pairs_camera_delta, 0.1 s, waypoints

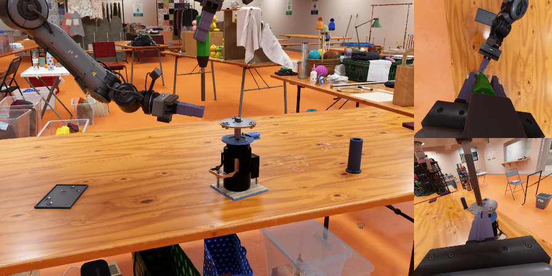R -21 -73 1110, 98 19 -11, -16 29 -95, 2. L -18 -267 1050, -34 91 24, -8 -28 96, 37. Base. Camera 1236, -1 -96 -29

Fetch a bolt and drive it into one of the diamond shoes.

R: position x=+0 y=+0 z=+0 rotation rx=+0.0 ry=-0.2 rz=-0.1 grip=-2 | L: position x=+1 y=+3 z=+1 rotation rx=+0.2 ry=-0.7 rz=-0.6 grip=-37 | base forward=+0 left=+0 turn_left=-0.1
